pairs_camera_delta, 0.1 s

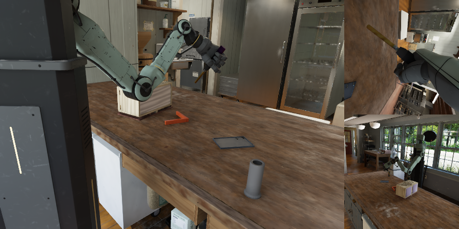R 239 -209 1065, 60 74 -29, 54 -11 83, 0, tips 44 76 123, 27 50 77, 7 48 77, -13 45 71. Base. Camera 425, 2 -95 -32

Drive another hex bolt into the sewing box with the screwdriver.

position x=+14 y=+30 z=-35 rotation rx=+0.8 ry=+4.9 rz=+6.0 thumb thumb_x=-1 thumb_y=+2 thumb_z=-1 index index_x=+1 index_y=+7 index_z=-6 middle middle_x=+1 middle_y=+3 middle_z=-3 ring ring_x=+0 ring_y=+1 ring_z=-1
